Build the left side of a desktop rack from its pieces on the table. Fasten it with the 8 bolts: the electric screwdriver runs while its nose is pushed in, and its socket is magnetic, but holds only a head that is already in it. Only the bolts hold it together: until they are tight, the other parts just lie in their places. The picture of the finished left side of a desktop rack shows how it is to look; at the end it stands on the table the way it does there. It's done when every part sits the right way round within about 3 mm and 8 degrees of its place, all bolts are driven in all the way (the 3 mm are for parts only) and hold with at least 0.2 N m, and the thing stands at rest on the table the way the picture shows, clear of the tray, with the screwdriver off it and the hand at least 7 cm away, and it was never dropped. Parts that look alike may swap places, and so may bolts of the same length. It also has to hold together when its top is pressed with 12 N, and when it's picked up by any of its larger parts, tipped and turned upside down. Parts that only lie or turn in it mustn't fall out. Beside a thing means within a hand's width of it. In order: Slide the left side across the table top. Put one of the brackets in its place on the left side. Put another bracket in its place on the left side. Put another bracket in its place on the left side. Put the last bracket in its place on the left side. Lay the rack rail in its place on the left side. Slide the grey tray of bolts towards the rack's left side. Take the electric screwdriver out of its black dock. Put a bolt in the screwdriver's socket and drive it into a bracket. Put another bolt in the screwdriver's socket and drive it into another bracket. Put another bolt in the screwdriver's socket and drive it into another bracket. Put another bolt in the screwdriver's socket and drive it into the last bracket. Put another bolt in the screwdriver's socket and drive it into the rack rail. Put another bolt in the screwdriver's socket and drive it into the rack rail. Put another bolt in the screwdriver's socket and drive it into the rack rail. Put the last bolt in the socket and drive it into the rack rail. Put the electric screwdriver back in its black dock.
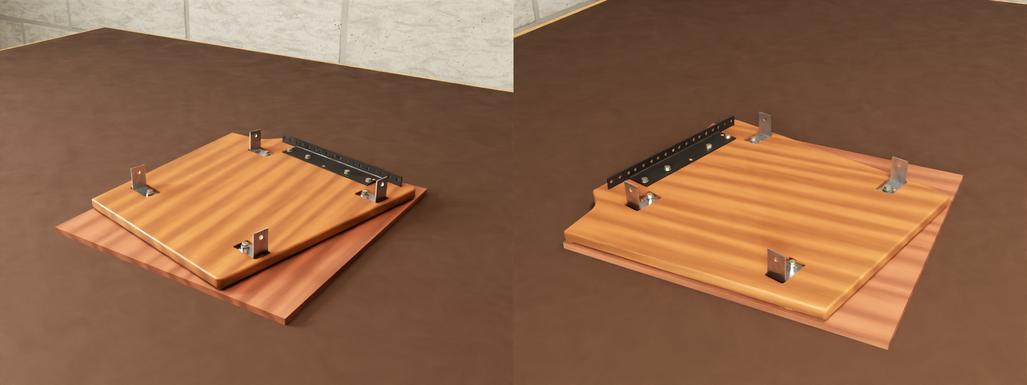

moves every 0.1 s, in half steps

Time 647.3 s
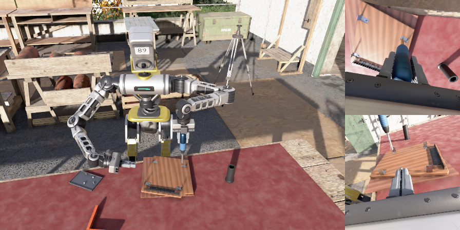C532 R454732494598519502502500400001e362704552 L517703508501600501600499503032e577654546

L495466497
L485480497
L470486493
L452484486
L434480482
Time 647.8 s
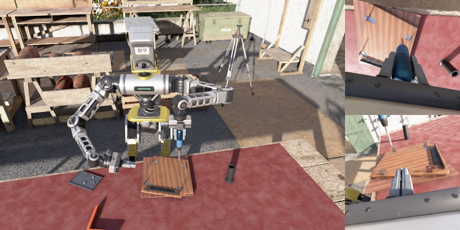C532 R454732494598519502502500400001e362704552 L510697506501600501600499502032e572651541

L421476479e439476448
L415474478
L415474478
L415474478
L413476477
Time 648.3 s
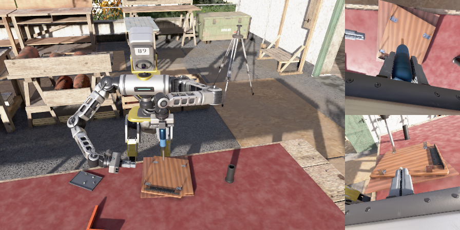C532 R454732494598519502502500400001e362704552 L488691500501600501600499502032e553646527

L409476478
L409476480
L414480481
L421486479
L434492480
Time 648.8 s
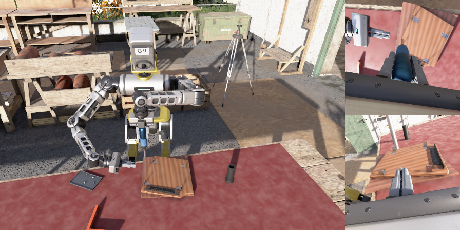C532 R454732494598519502502500400001e362704552 L464686494501600501600499502032e530642520

L445500486
L461504490
L476506493
L488504494
L495502497
